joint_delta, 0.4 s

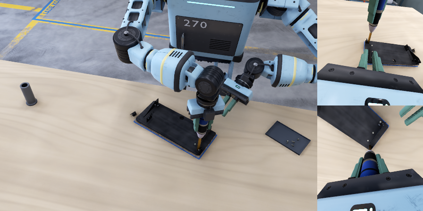R joints 102 3 -86 77 -101 90 47, 500 45 156, 2 1 -100, -44 90 0, 35. L joints 66 54 -93 141 -18 -61 -103, 380 108 121, 75 -44 -49, -50 -86 0, 14. Torso joints 446. Base. Camera 1185 43 959, -67 -15 -72, -23 97 1

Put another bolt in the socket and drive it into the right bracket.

R503502503503504504501490 B500500500
